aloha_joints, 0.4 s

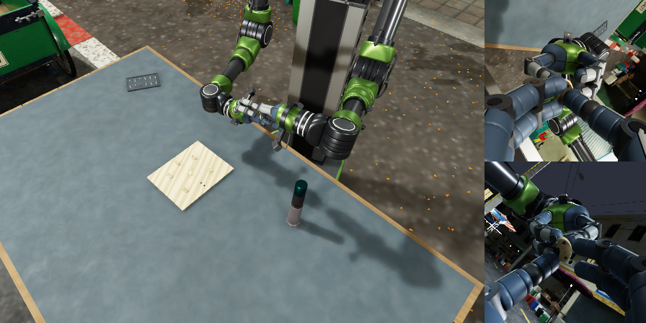R joints 1 0 86 91 -80 -66, 539 -21 325, 44 69 57, 23 -70 67, 12, tips 0 -14 143, 12 15 145, -12 15 145. L joints -1 29 78 91 -99 136, 559 9 349, -43 -70 -57, 27 -71 65, 0, tips 0 7 144, 12 -8 146, -12 -9 146. Torso joints 699. Base. Camera 1194 251 992, -56 -28 -78, -44 90 0
[-0.011, 0.506, 1.356, 1.597, -1.719, 2.372, 0.00, 0.000, 0.007, 0.144, 0.012, -0.008, 0.146, -0.012, -0.009, 0.146, 0.012, -0.004, 1.510, 1.592, -1.401, -1.152, 0.09, 0.000, -0.014, 0.143, 0.012, 0.015, 0.145, -0.012, 0.015, 0.145, 0.699, 0.000, 0.000, 0.000]

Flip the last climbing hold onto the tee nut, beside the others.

[-0.011, 0.506, 1.356, 1.597, -1.719, 2.372, 0.00, 0.000, 0.002, 0.141, 0.012, -0.003, 0.144, -0.012, -0.004, 0.144, -0.008, 0.003, 1.525, 1.585, -1.371, -1.139, 0.15, 0.000, -0.019, 0.146, 0.012, 0.018, 0.147, -0.012, 0.018, 0.147, 0.698, 0.000, 0.000, 0.000]
